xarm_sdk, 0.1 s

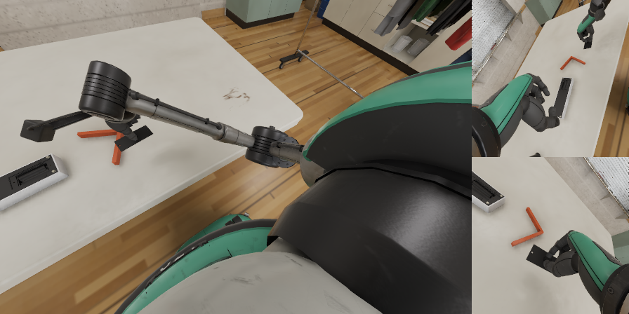R 478 17 114, -2 -1 -100, 99 13 -2, 0, tips 15 38 124, 16 57 125, 7 44 67, -10 42 59, -21 40 54. L 405 411 315, 0 0 -100, -76 65 0, 16, tips 17 -25 106, 17 -68 108, 6 -43 74, -10 -41 66, -21 -40 59. Base. Head -35 54. Camera 126 -42 484, 35 -34 -88, -57 -82 9
right.set_servo_cartesian([478.3, 17.3, 114.1, -179.0, 0.6, 97.6])
right.set_gripper_position(0)
right.move_thumb(15.4, 38.5, 123.9)
right.move_index(16.3, 57.4, 125.1)
right.move_middle(6.7, 43.8, 66.5)
right.move_ring(-10.0, 41.6, 59.3)
right.move_little(-21.3, 40.2, 54.0)
left.set_servo_cartesian([405.3, 410.5, 315.0, 179.9, -0.1, -130.2])
left.set_gripper_position(137)
left.move_thumb(17.0, -25.2, 106.1)
left.move_index(17.0, -68.2, 108.0)
left.move_middle(6.3, -43.3, 74.3)
left.move_ring(-9.8, -40.6, 65.9)
left.move_little(-20.9, -39.6, 59.4)
base.move(0.0, 0.0, 0.0)
head.move(-35.0, 53.9)

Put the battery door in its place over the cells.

right.set_servo_cartesian([478.1, 46.8, 118.8, -179.0, 0.6, 97.1])
right.set_gripper_position(1)
right.move_thumb(16.0, 44.1, 122.7)
right.move_index(16.8, 52.9, 124.3)
right.move_middle(6.7, 43.7, 66.6)
right.move_ring(-10.1, 41.7, 59.0)
right.move_little(-20.8, 40.2, 54.0)
left.set_servo_cartesian([405.3, 410.4, 315.5, 179.9, -0.1, -130.2])
left.move_thumb(16.9, -25.0, 106.1)
left.move_index(16.7, -68.2, 107.9)
left.move_middle(6.3, -43.3, 74.4)
left.move_little(-20.6, -39.6, 59.5)
base.move(0.1, -0.3, 0.0)
